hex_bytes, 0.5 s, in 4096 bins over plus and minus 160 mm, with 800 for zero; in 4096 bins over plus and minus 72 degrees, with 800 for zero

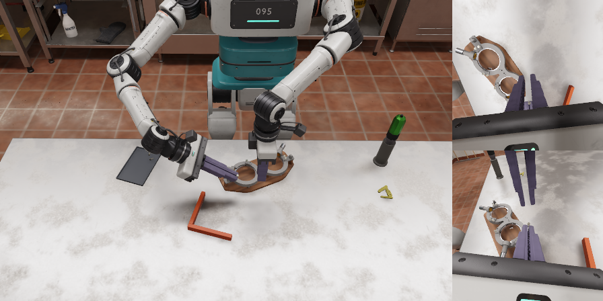R 23 892 701, 82 58 -2, -19 23 -95, 2. L 107 869 690, 0 100 0, 0 0 -100, 14. Base. Camera 984, 0 74 67, 100 0 0

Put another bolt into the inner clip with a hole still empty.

90282AA4182685165CFFF800800800800800800E3E800800800
